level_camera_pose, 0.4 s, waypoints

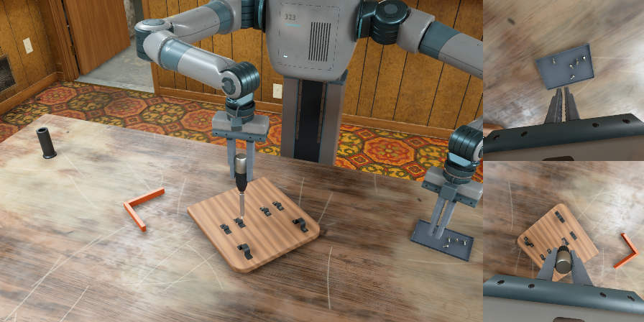R -9 655 887, 0 100 0, -97 0 24, 31. L 496 799 820, -10 99 -10, 77 1 -64, 7. Base. Camera 857, -1 57 82, 100 1 0
R498664472500600500403500524031 L624700455490599490577501436007 B500500500

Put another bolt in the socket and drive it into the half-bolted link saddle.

R498664472500600500403500525022 L630704454462591487533500406009
